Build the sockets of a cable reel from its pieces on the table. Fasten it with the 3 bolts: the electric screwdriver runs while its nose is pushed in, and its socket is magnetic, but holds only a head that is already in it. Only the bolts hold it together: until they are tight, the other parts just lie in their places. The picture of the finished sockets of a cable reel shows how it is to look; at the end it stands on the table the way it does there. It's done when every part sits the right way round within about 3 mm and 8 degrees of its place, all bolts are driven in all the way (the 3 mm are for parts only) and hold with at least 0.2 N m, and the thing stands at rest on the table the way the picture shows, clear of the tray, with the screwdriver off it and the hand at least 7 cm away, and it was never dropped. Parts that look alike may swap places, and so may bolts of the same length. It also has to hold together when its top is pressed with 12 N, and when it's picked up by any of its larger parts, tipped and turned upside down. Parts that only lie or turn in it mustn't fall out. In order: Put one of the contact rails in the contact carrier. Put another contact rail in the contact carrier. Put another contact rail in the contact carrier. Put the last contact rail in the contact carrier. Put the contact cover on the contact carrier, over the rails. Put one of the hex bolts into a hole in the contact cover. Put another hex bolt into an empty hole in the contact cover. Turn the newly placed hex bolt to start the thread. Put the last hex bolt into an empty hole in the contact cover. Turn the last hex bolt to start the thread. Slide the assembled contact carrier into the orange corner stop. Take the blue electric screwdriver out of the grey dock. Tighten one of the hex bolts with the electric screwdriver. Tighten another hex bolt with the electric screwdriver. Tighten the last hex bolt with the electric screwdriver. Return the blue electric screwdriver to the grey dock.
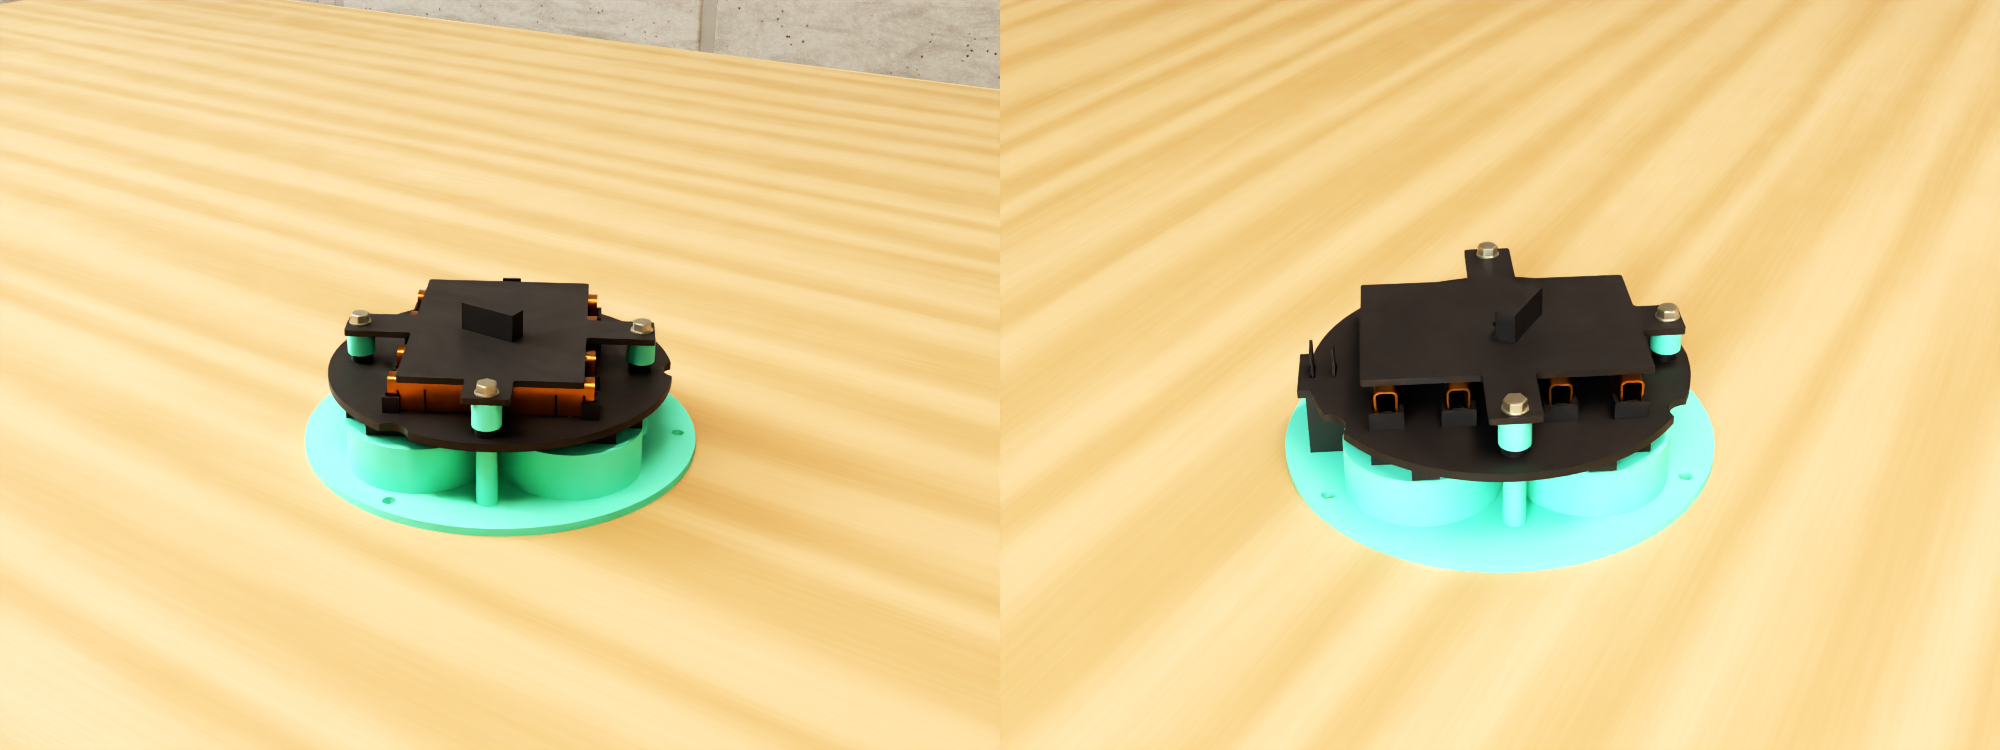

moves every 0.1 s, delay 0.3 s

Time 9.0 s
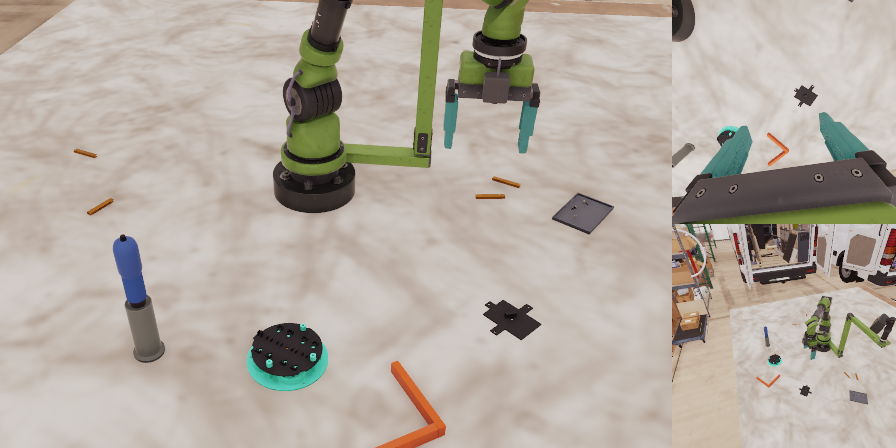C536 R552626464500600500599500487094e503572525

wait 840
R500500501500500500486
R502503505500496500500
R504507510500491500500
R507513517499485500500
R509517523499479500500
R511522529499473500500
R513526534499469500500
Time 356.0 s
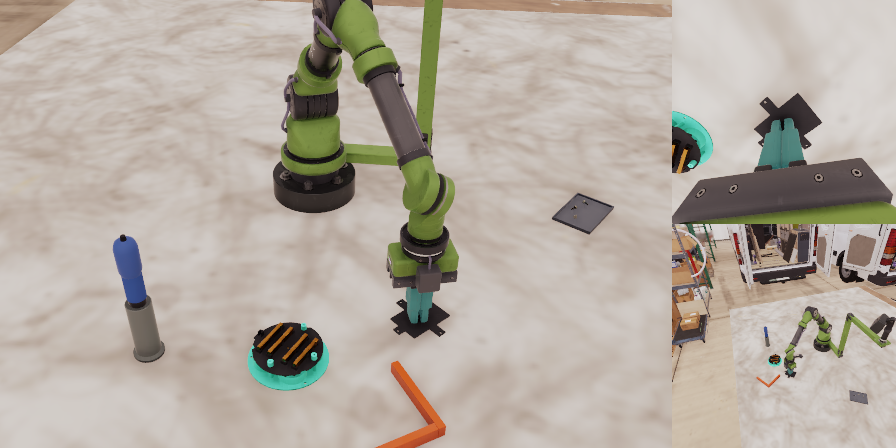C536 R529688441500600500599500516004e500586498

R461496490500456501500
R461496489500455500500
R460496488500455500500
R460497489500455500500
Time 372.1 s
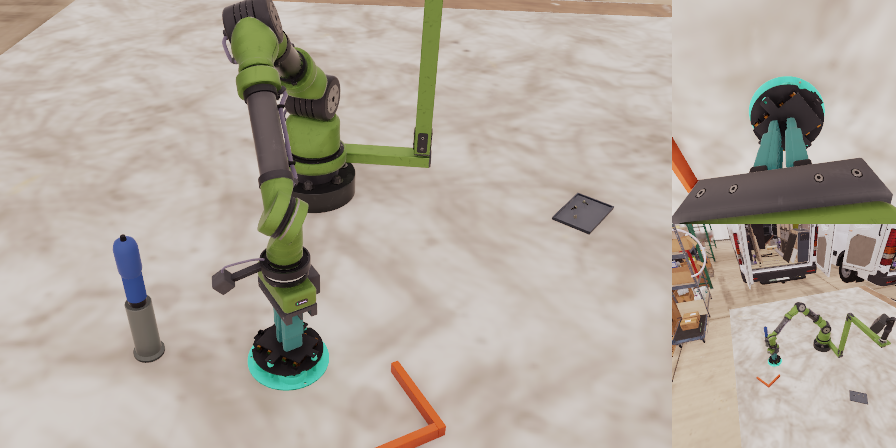C536 R480689428500600500452500588015e468592494

R504485503500500500514
R511482508500499500500
R522485514499497500500
R532493521499496501500
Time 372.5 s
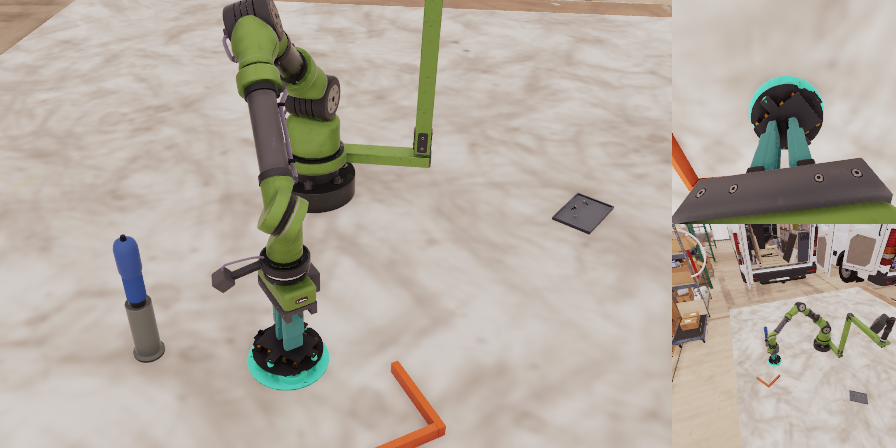C536 R480688428500600500452500587015e468591494

R539499526500495501500
R543501528500495501500
R543501529500495501500
R543501529500494501500
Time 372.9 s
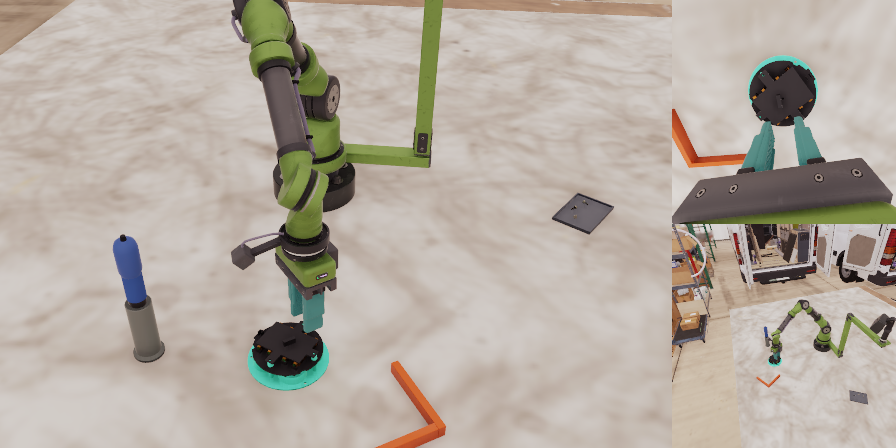C536 R489682434499600499449501586029e472585499

R543501529500494500500
R542501529500495500500
R541501528499495500500
R541501528499494501500
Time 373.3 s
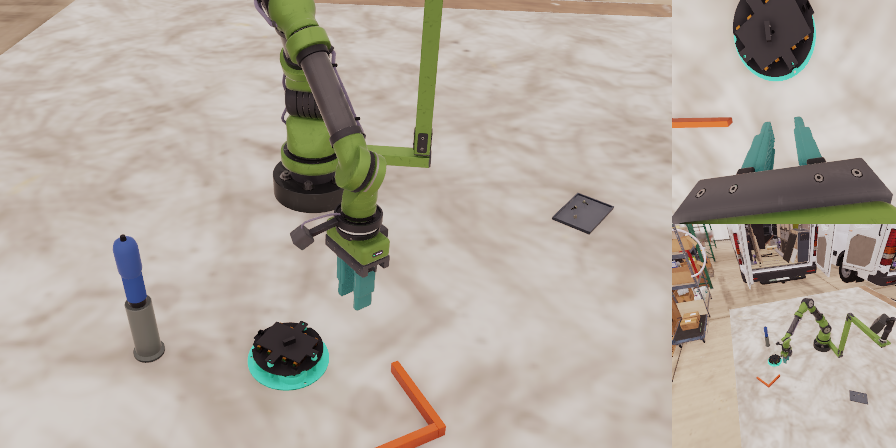C536 R507682446498600498442500581029e479581504

R542501528500494501500
R543501529500495501500
R542501528500495500500
R541501528499494500500
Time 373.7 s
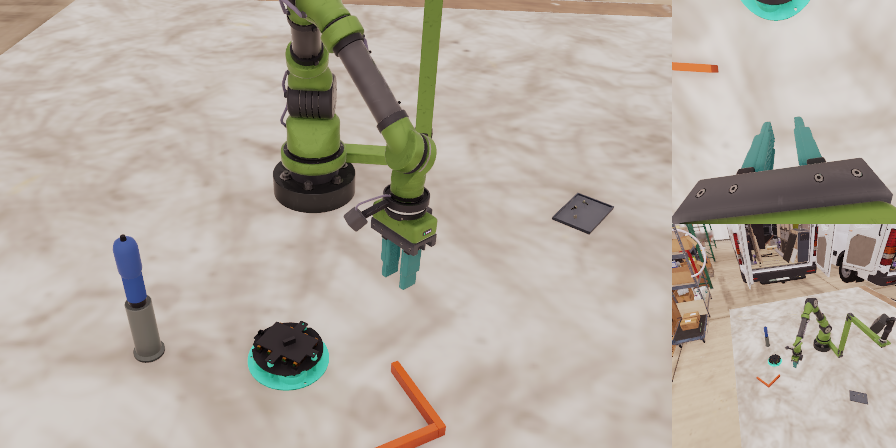C536 R523683457497600497436501577029e487578507

R541501528499495500500
R542501528500495500500
R542501528500495501500
R542501529499494501500
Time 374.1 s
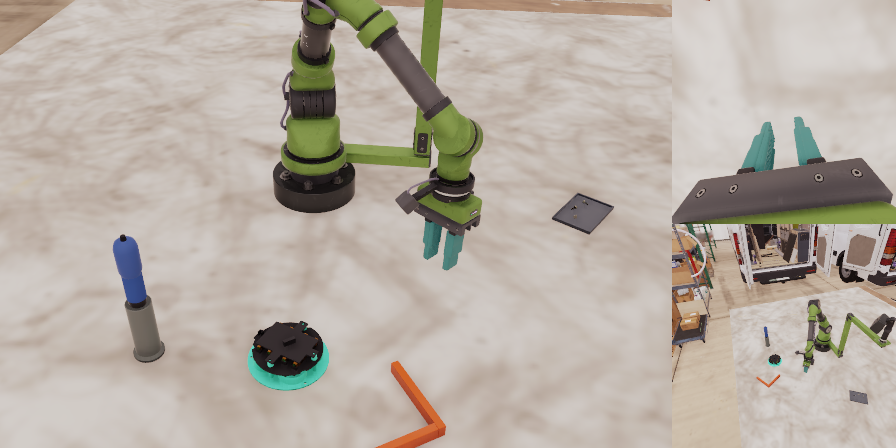C536 R543683470496600496429500571029e495578508

R542501529499494500500
R542501529500495500500
R542500529500495500500
R542500528499494500500
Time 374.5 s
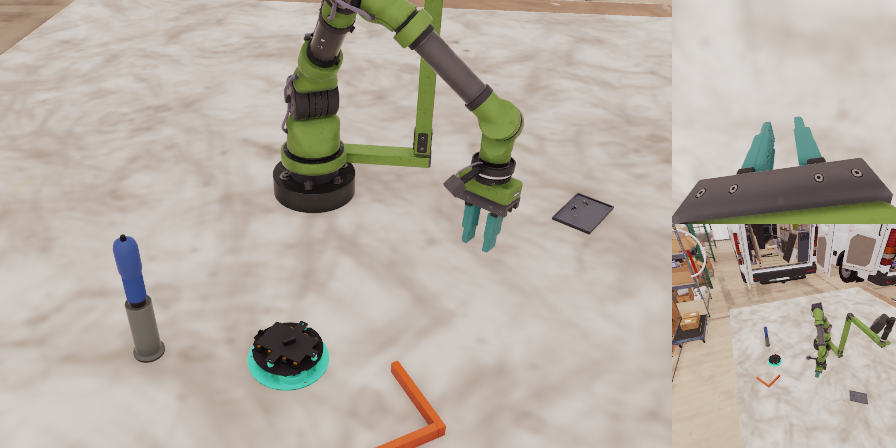C536 R561684482495600494424500565029e505580508

R542501528499494500500
R543501528499495500500
R543501528499495500500
R542501528499495500500
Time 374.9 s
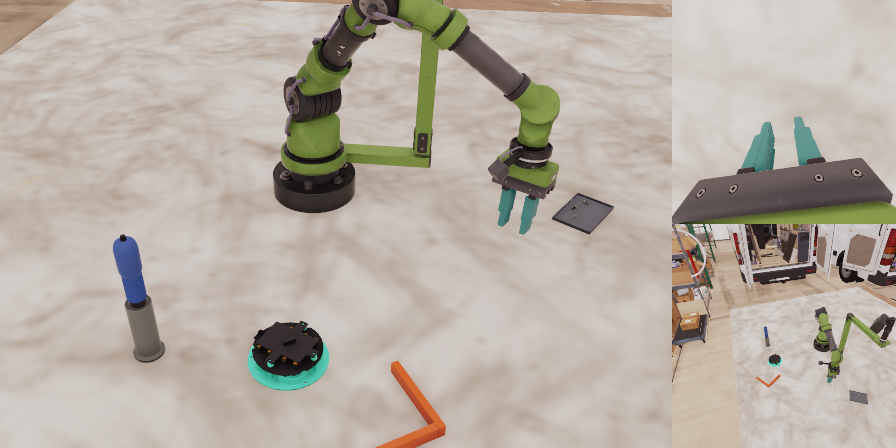C536 R577684493495600493420500560029e517585508

R541502528500494500500e530525502
R540504527500494500500e529531497
R534510523499496500500e527533496
R524518517499497500500e521531495
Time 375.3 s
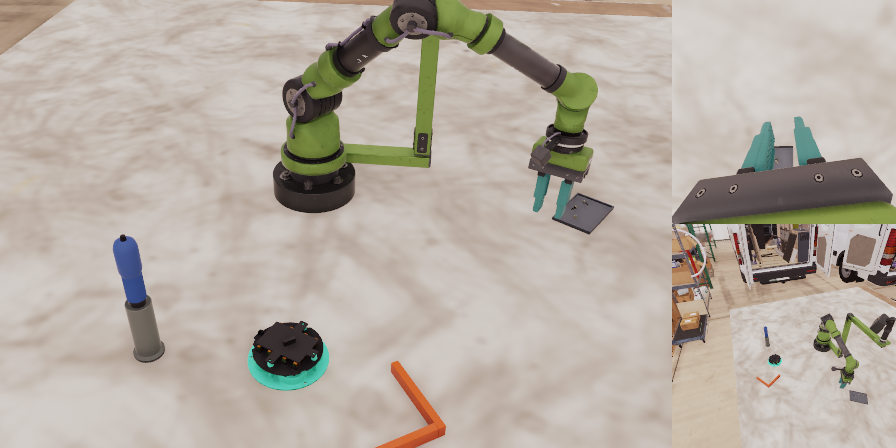C536 R598684507495599491415500552029e531592511

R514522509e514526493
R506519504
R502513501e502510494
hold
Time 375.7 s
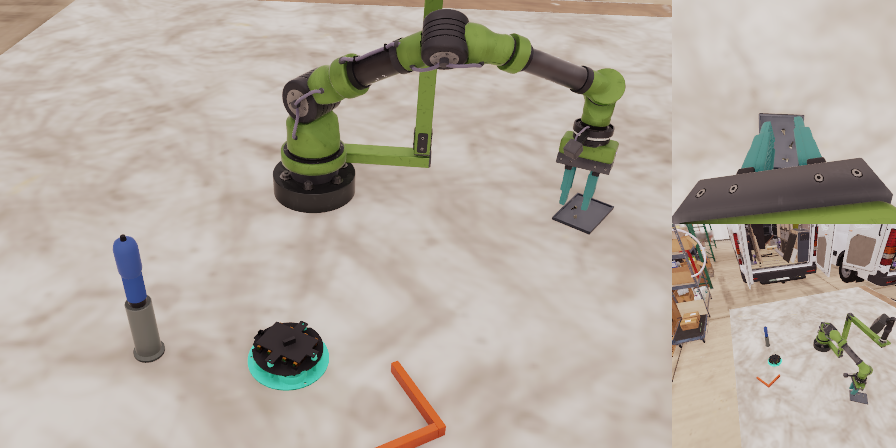C536 R612688517495599490412500547029e542605510

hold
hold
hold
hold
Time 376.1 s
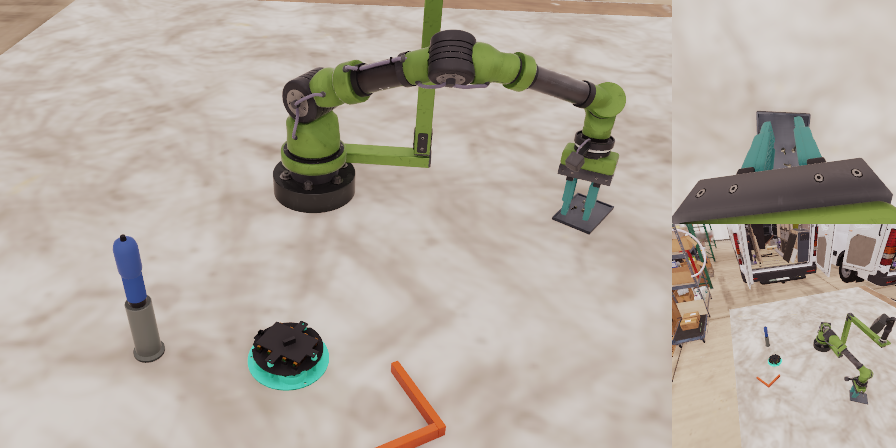C536 R613694518495599490411500546029e544611508

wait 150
R500499500
R500494500
R500489501500502500500e498499498
R502489504500510500500e500505495
R503493506500520500500e503510496
R504497509501530499500
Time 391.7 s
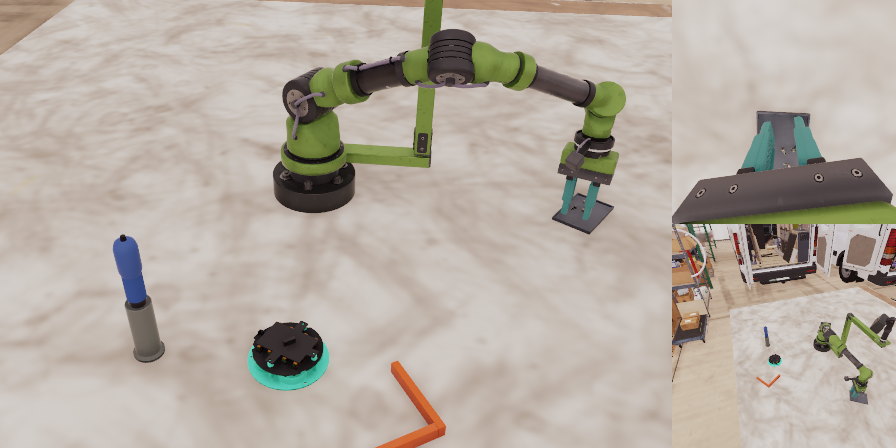C536 R613693517495599490411500546029e544610508

R505500512501537499500e506510502
R505501513501540499500e507512501
R505501514500542499500
R504500514500542499500
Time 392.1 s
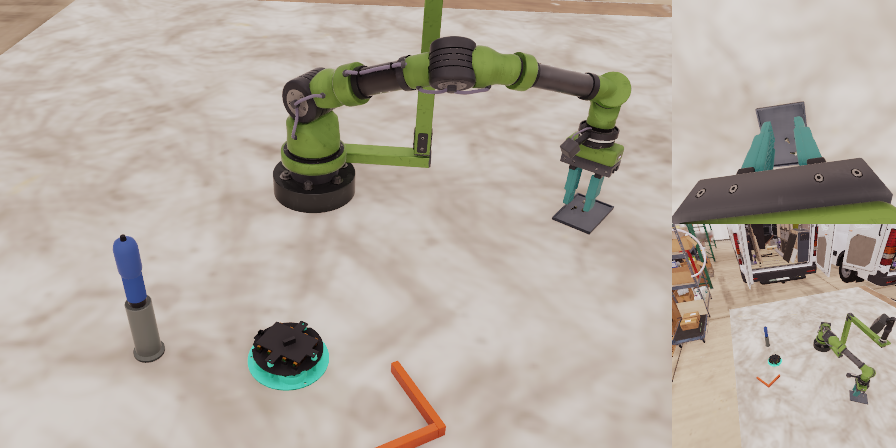C536 R614690520494599492427501568029e545613507

R504500515500542499500e504505503
R504501514500542500500e504511499
R504501514501542501500
R506501513501541501500e505508502
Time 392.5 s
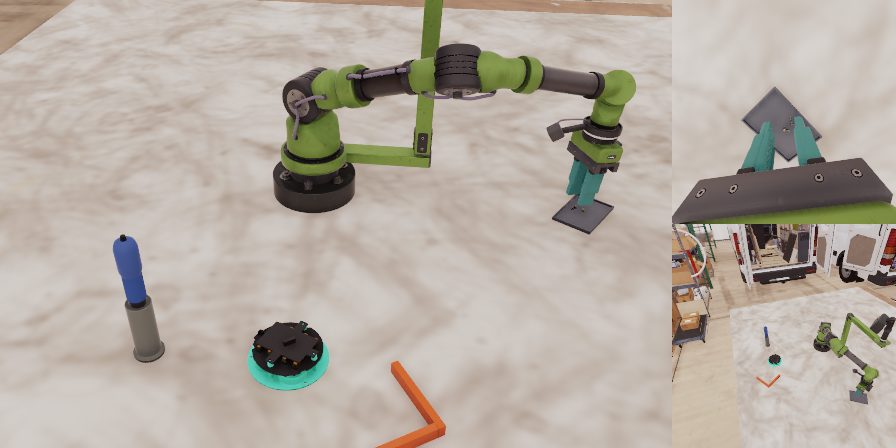C536 R616690526492600497479501598029e547616508

R507501512501539501500
R507503511501533501500
R507505508500526501500
R504508505500515500500
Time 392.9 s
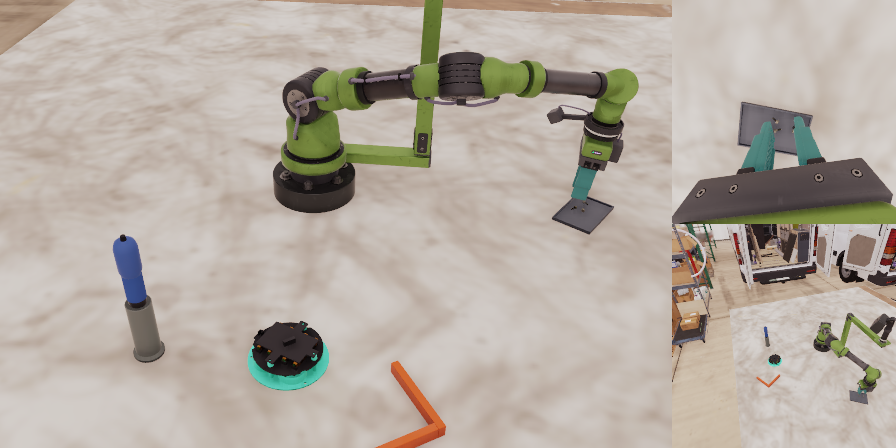C536 R618690532491600503539500592029e549620509

R501510501500506500500
R500507500
hold
hold
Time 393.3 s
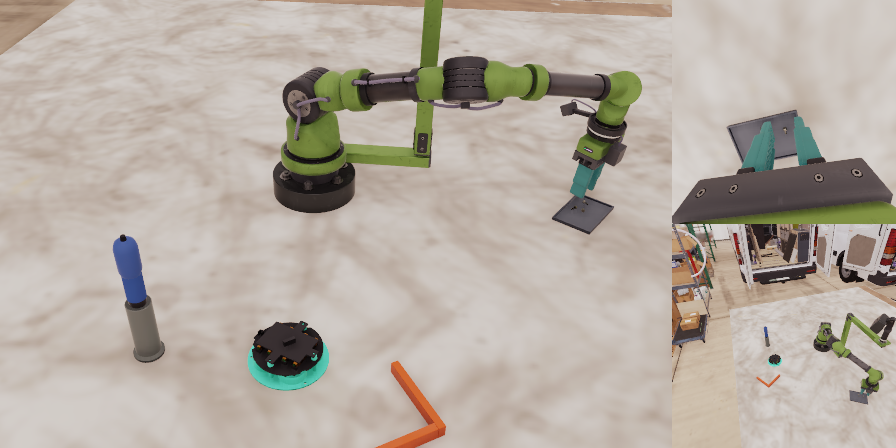C536 R621693535492599507571500570029e551622511

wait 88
R500501500500500500488
R500502500501500500500
R499504500502500501500
R499505499502500502500
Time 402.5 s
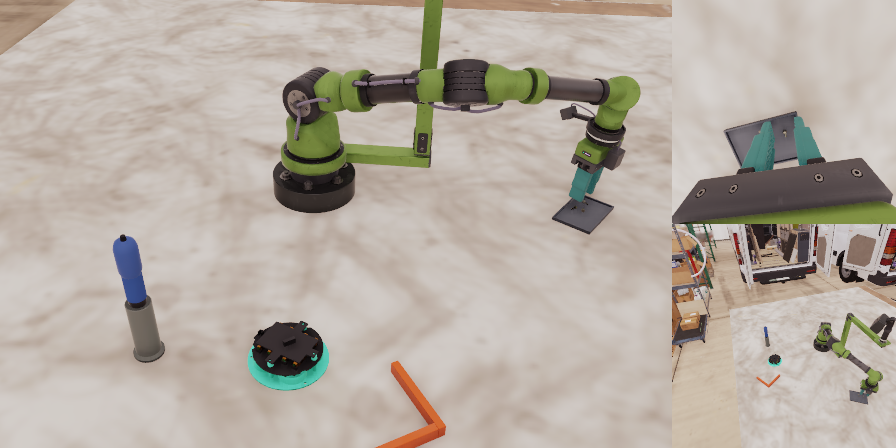C536 R621694535492599507572500570029e552623511

R499505499
R500503499
R501502499
R501502500
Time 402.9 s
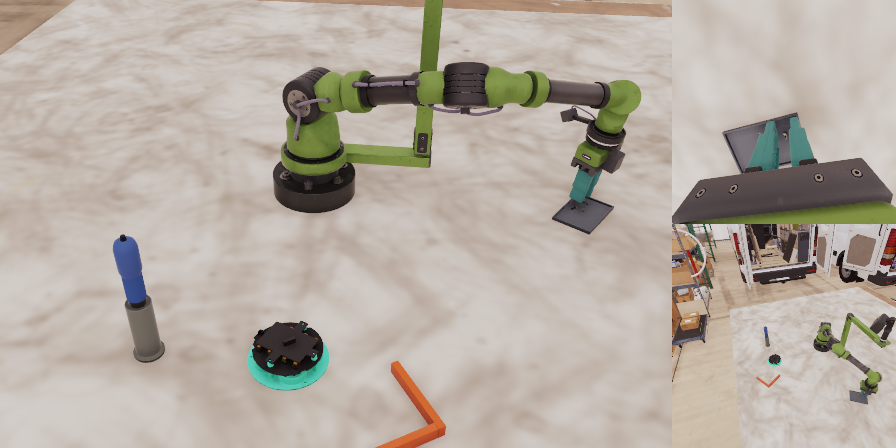C536 R621696535491599509572500570017e552624511

R500502500500499500482
hold
R500501500
hold
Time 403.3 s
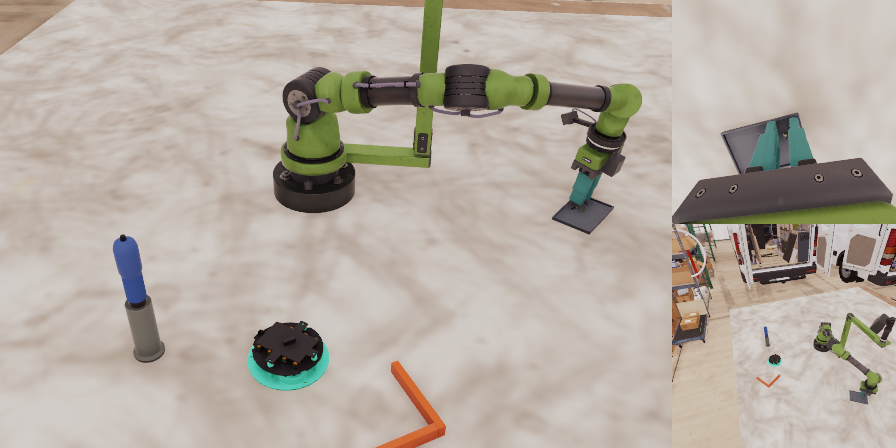C536 R621697535491599509572500570017e552625511

hold
hold
hold
hold
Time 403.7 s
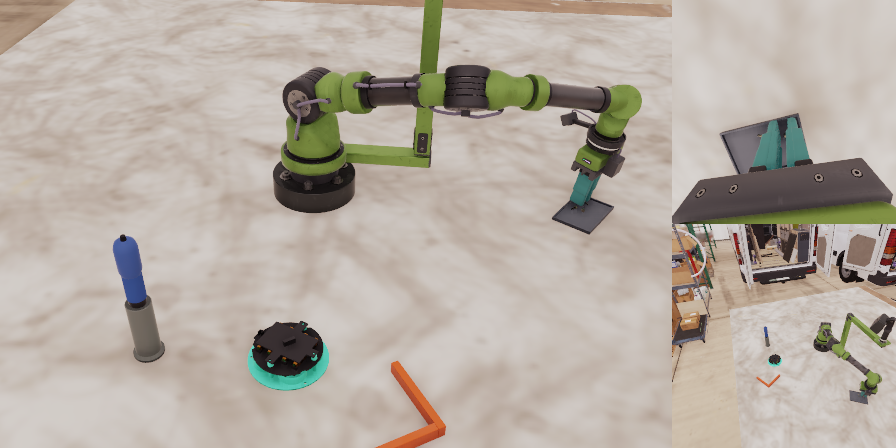C536 R621697535490599509571500570012e552625511

hold
hold
hold
Re500504497
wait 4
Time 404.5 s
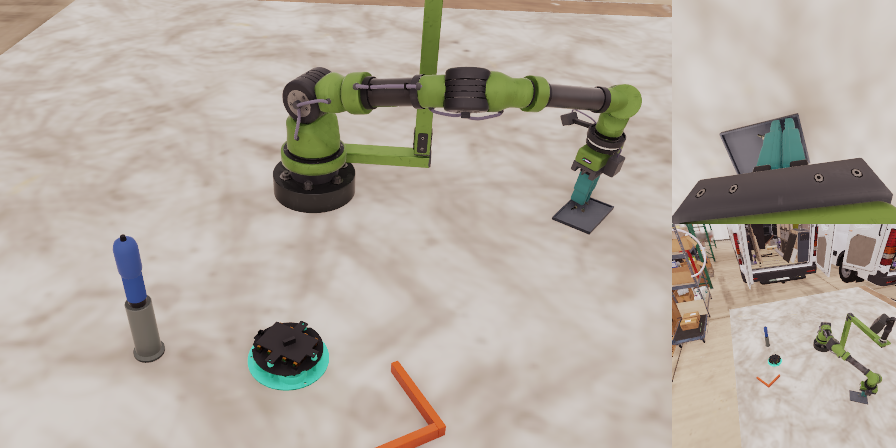C536 R621697535490599509571500570006e552626510

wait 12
R500499500
R500494500
R499487500501501500500
R496479497501503501500
R491474493502506502500
R481477485504512503500
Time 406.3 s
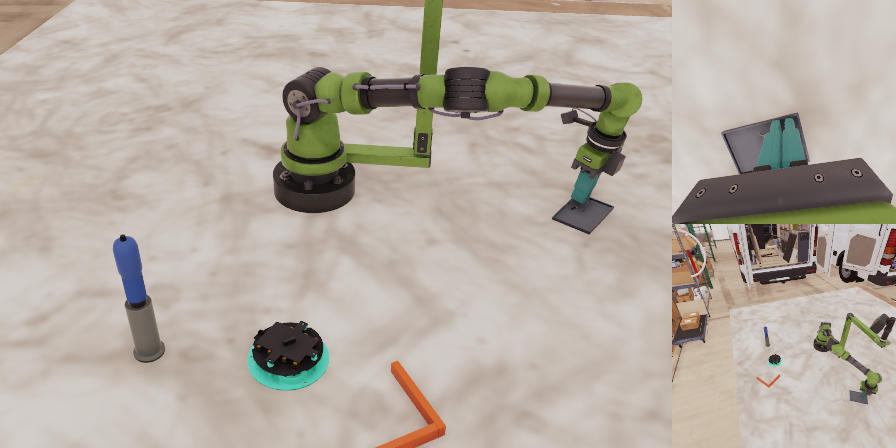C536 R621696535491599509571500570006e552626510

R471483477506518505500
R466490472508523506500
R464495470509525505500e461497460
R463498470509525504500
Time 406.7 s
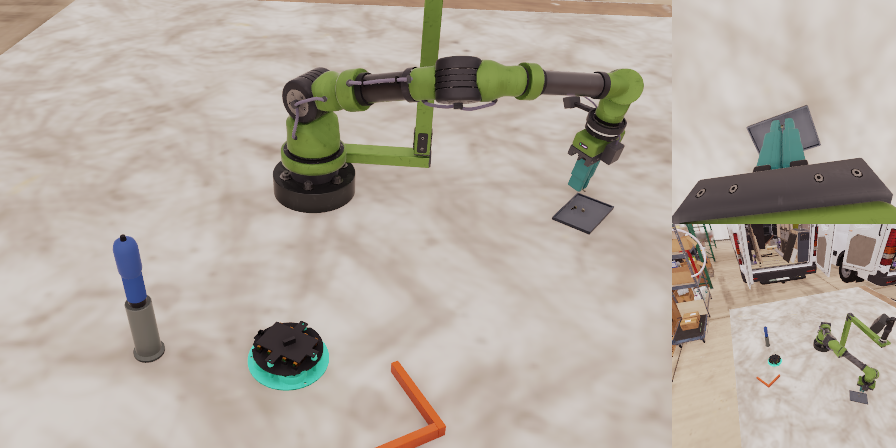C536 R615686530489598515580499560006e548619506

R462498470509524504500
R463497471510524503500
R463497472510524502500e446503471
R463497471510524501500
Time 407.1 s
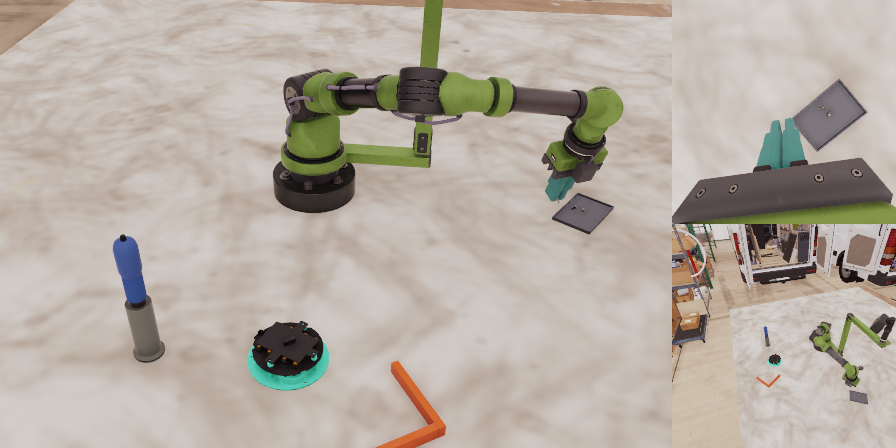C536 R600684518492595531596499528006e531617490

R464497471510523500500
R464498471510523499500
R463498471509524498500e437508490
R463497471509524497500
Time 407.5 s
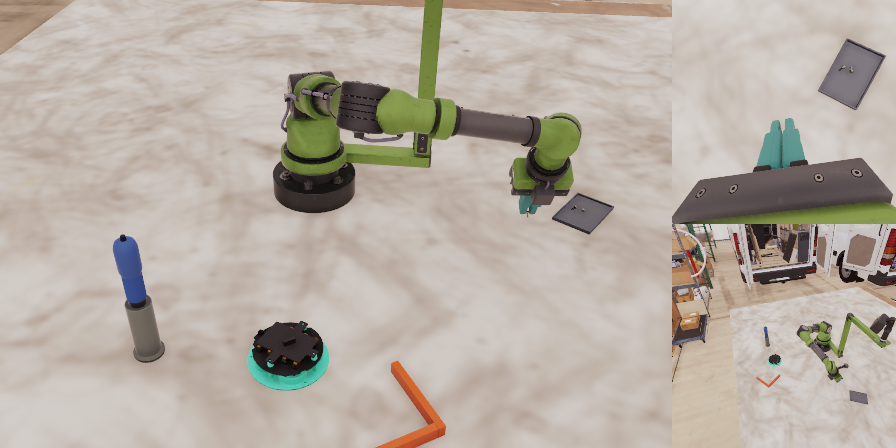C536 R586683507502590544600500497006e508617478

R464498471509523497500
R464499471508523496500
R463498471508524495500e438513512
R463497471508524494500
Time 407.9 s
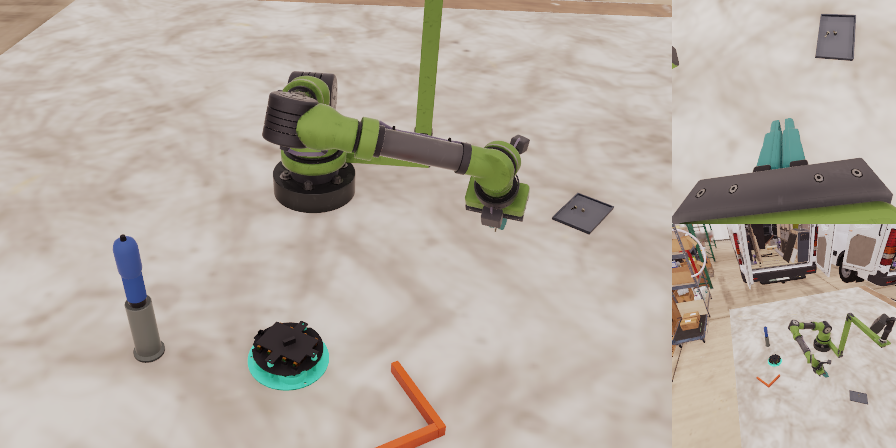C536 R568682493525581553591499458006e481620474

R463497471507524494500
R462498471506524493500
R462497470506525492500e449517532
R462497470505525492500
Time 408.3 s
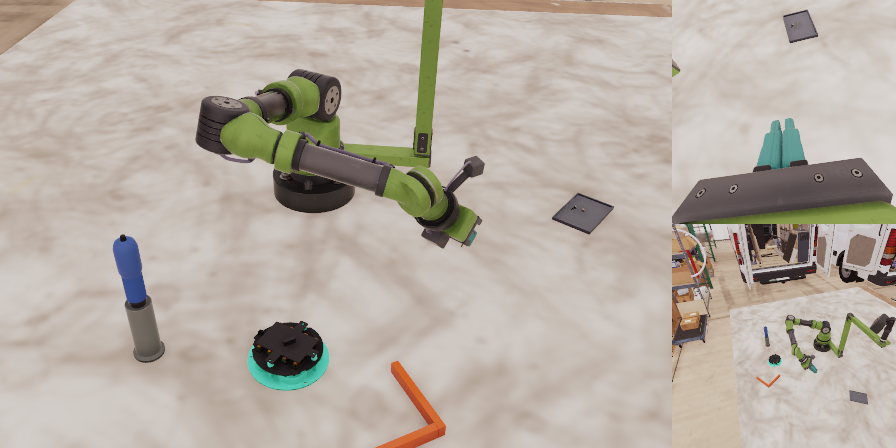C536 R552681481550572548570499429006e455625479

R462497470504525491500
R462498469504525490500e463520538
R462499468503525490500
R462499469502526490500
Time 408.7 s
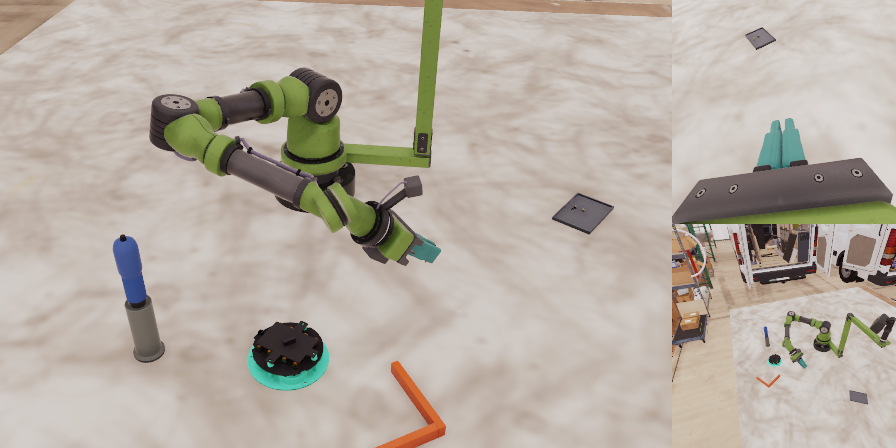C536 R538679470570563534544499410006e433631492

R463499470500525491500
R472499477500519492500e488488526
R480499484500513494500e500460512
R484499487499511497500e506454505
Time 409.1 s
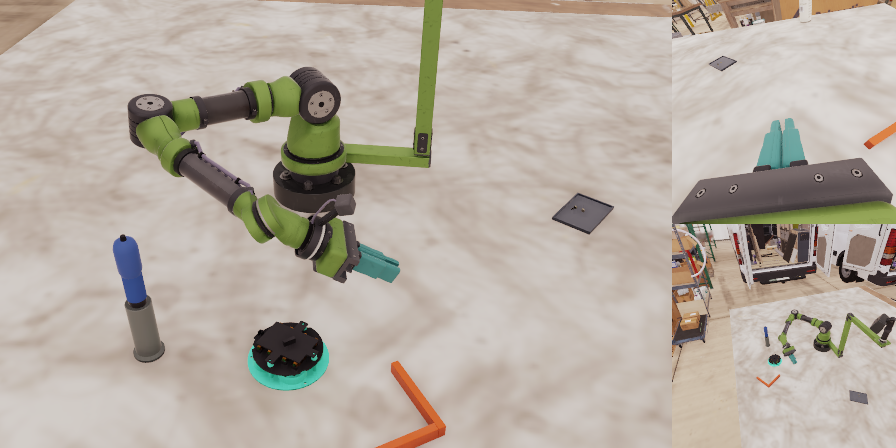C536 R519679455588548502502500400006e419639509

R485499487499510497500e507463504
R485499488499510496500e507472503
R481498485499512495500e508474504
R476498480498517494500e508475504
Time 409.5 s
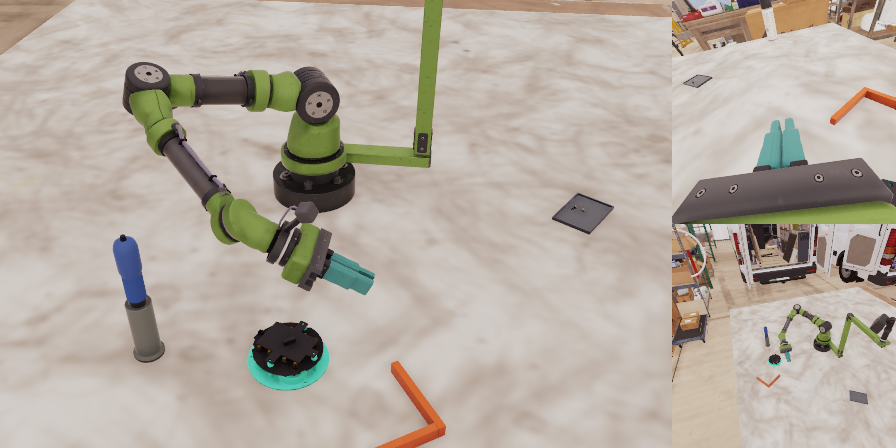C536 R510678448589542484482499402006e417628516

R471498476497520493500e507479504
R466498473496522492500e505486504
R463497470495525491500e502493503
R461497469494526491500e500499502
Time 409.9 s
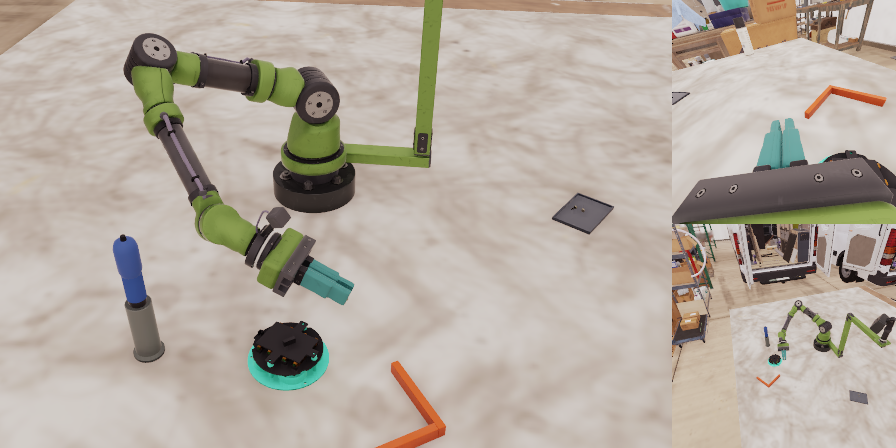C536 R501678441587534464462499407006e420616518

R461498470493526492500e498505500
R465501472493524494500e497509497
R471505476494520495500e498511493
R481510484496513497500e501510489
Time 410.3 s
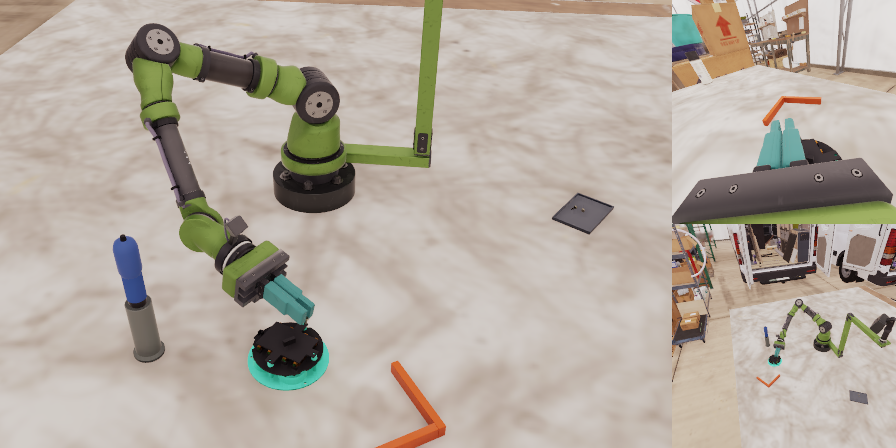C536 R485677428572520434433500426006e422612519

R490513492498507498500e503507487
R497511497499503499500e504504489
R499508499e504501491
R500506499
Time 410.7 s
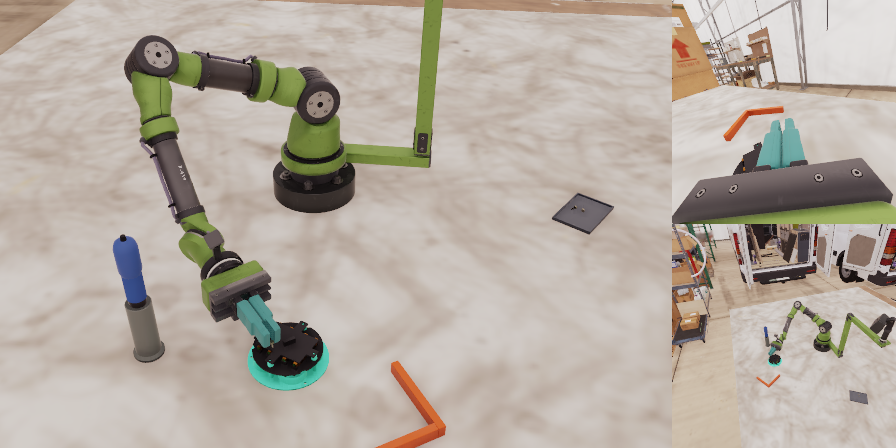C536 R475680420555511417417499445006e421616516

R501504500e504499494
R501502500
hold
hold
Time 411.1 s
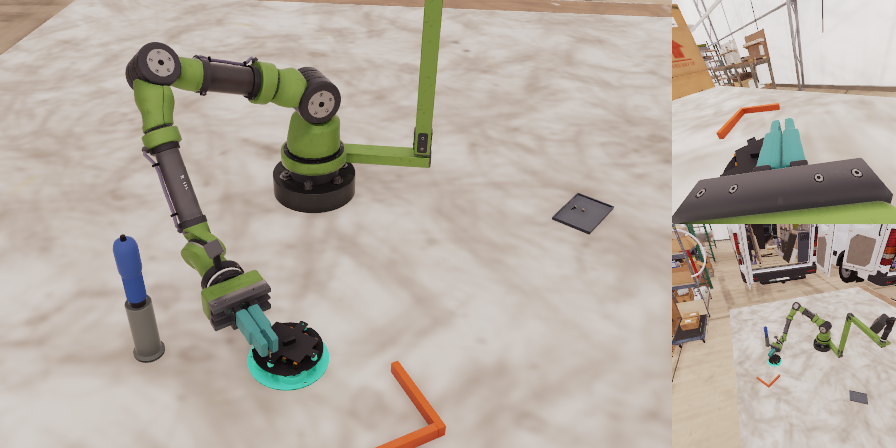C536 R474683419554510416416500446006e423617512

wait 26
R500500500499500500500
R499500500498500499500
hold
R499501500
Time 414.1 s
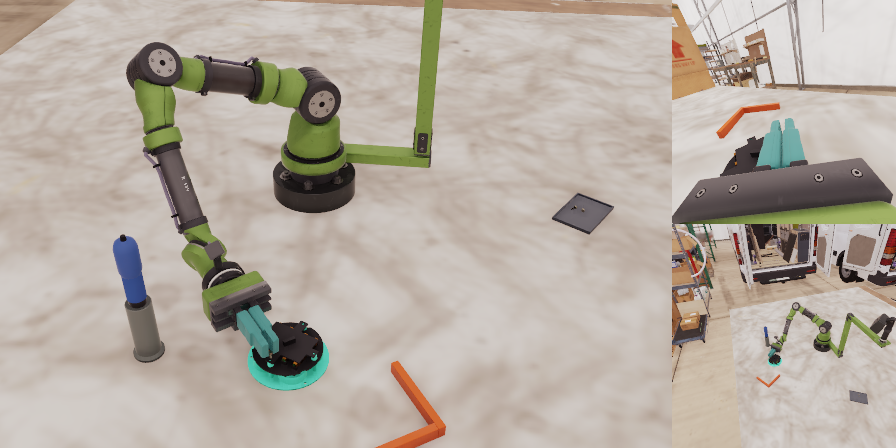C536 R475683419554510416416500446006e423617511

hold
R500502500
hold
hold
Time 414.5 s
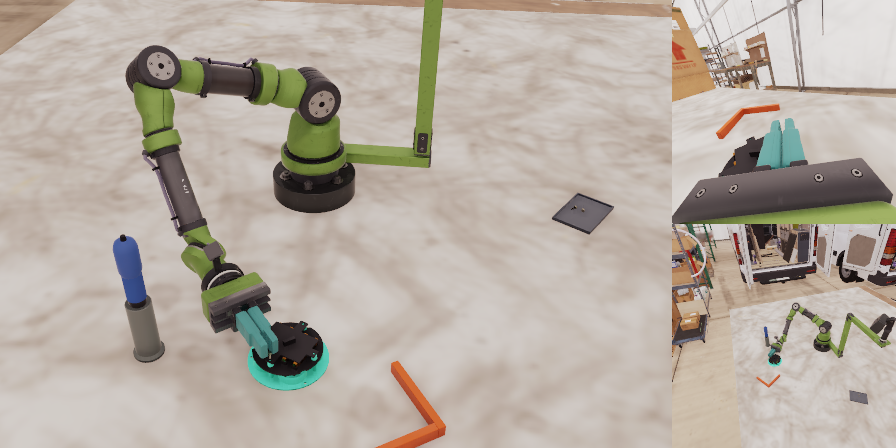C536 R474684419554508416416499446006e423618512

hold
hold
hold
Re510490490
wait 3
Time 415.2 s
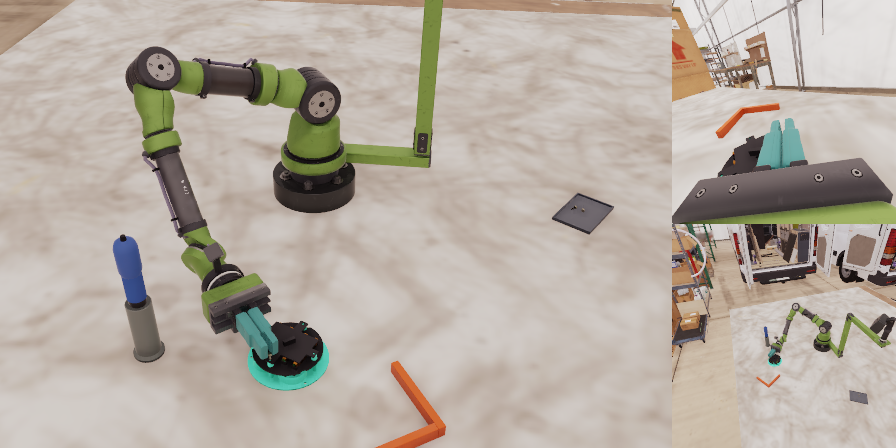C536 R474684419554508416416499446006e423619511

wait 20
R500501500
R500502500
R500503500
R500503500
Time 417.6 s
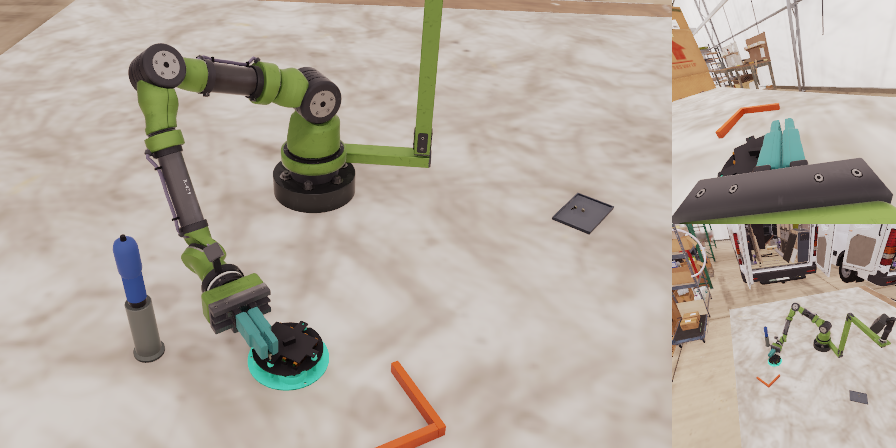C536 R474684419554508416416499446006e425616509

R500502500
hold
hold
R500501500
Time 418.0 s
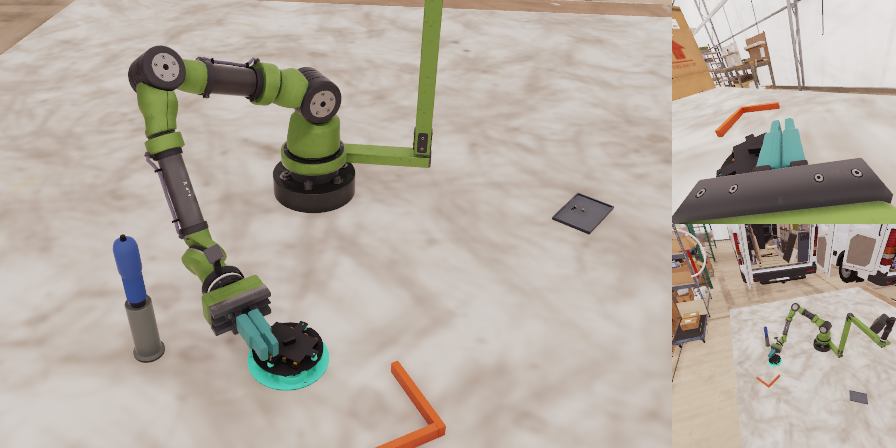C536 R474685419554508416416499446006e425617509

R500502500
hold
R500501500
R500501500
R500501500
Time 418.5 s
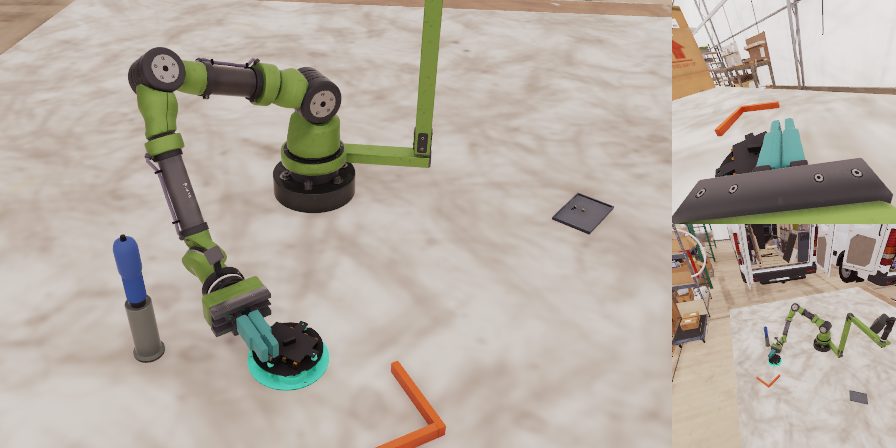C536 R474686419554508416416499446006e425618508

R500502500
hold
hold
hold
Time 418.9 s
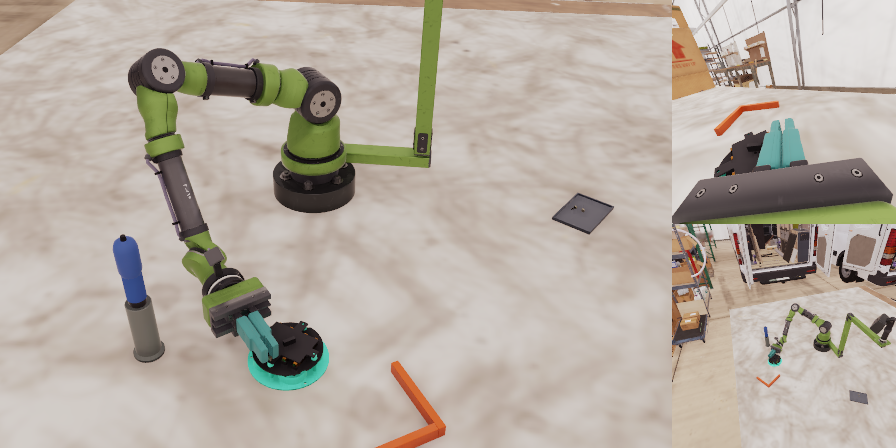C536 R474686419554508416416499446006e425618508

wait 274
R500501500500500500514
R500501500500500500510
hold
hold
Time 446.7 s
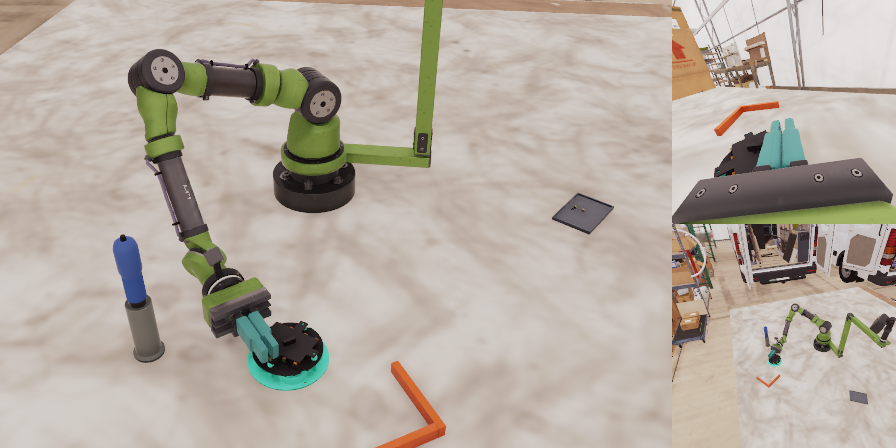C536 R474686419554507416416499446006e425618508

hold
R500495500
R500488500
R503479500501499501500
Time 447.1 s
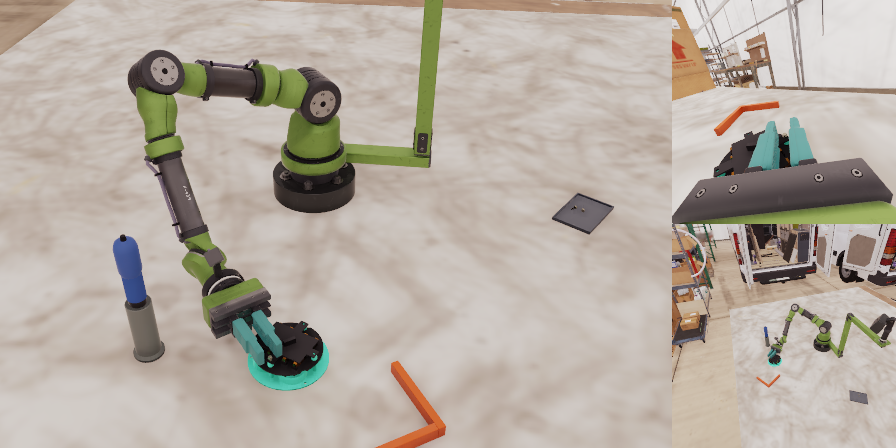C536 R474686419554507416416499446018e424618508

R506471500502496502514
R517470500505488504500
R528475501508480507500
R535484501511475510500
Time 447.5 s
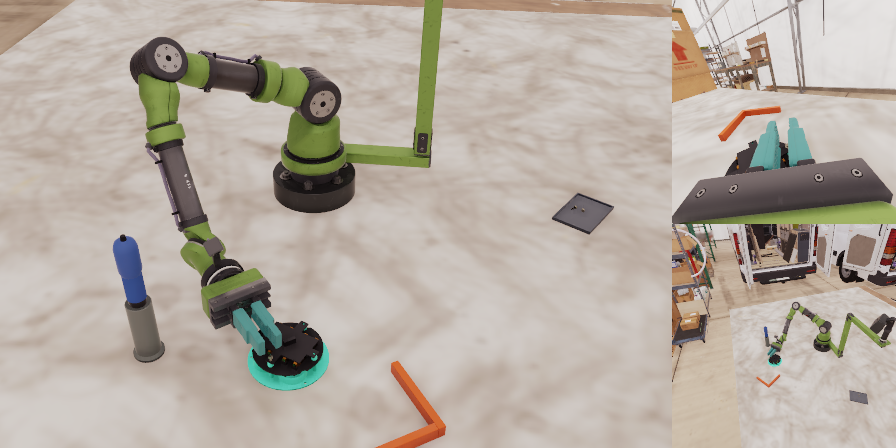C536 R475680419555509417417499445016e426614509

R537493500511474513500
R538499500510473515500
R539500501509472516500
R539500501508472517500
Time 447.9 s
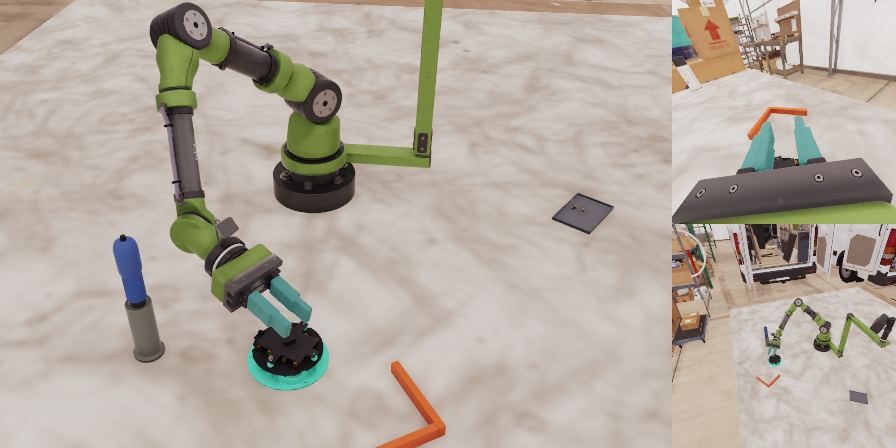C536 R487671420574526438437499423030e437599508

R540500501506472517500
R540501502503471517500
R541502503502470517500
R541501505500469517500
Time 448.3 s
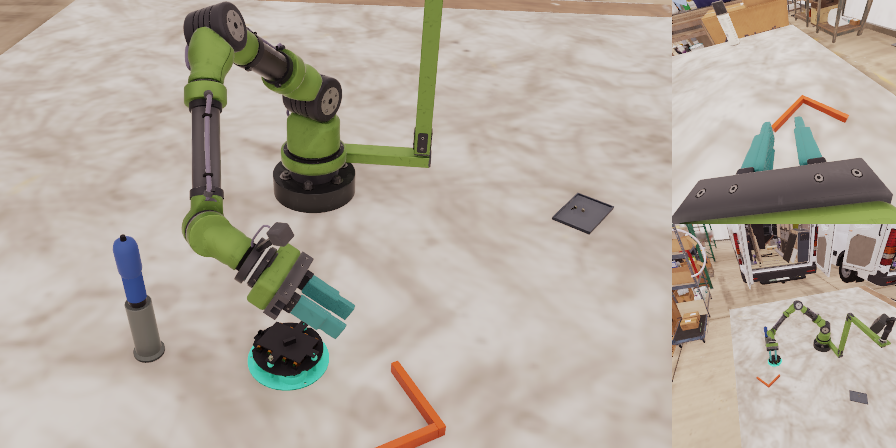C536 R503670420583551476473498404030e453595497

R541500507498468516500
R540500510496467514500
R540501513494465512500
R539501516493464510500
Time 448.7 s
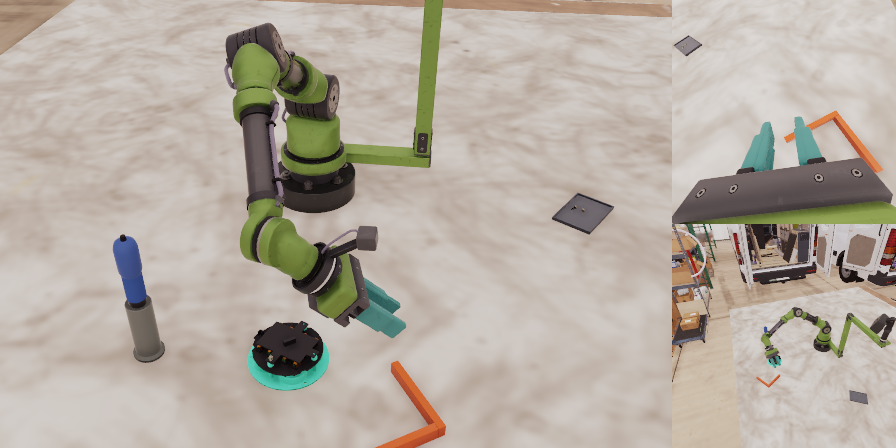C536 R521671421570570512518499402030e469600486

R539500518493463509500
R538500522493462507500
R536501526494462505500
R534501529494461504500
